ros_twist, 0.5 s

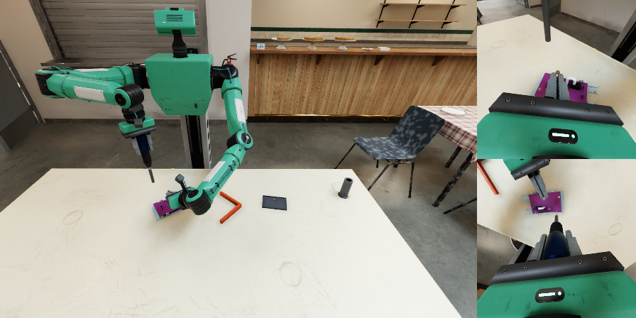R 583 -56 1061, 3 2 -100, 65 -76 0, 37. L 625 23 865, -58 -71 -39, -72 68 -16, 3. Base. Camera 1297 309 1510, -83 0 -56, -1 100 1

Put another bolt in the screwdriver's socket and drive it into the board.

right_twist: {linear: {x: 0.000, y: -0.002, z: 0.000}, angular: {x: 0.00, y: 0.00, z: 0.00}}
right_gripper: {position: 0.000}
left_twist: {linear: {x: -0.043, y: -0.106, z: 0.009}, angular: {x: -0.20, y: -0.05, z: -0.05}}
left_gripper: {position: 0.000}
cmd_vel: {linear: {x: 0.000, y: 0.000}, angular: {z: 0.000}}
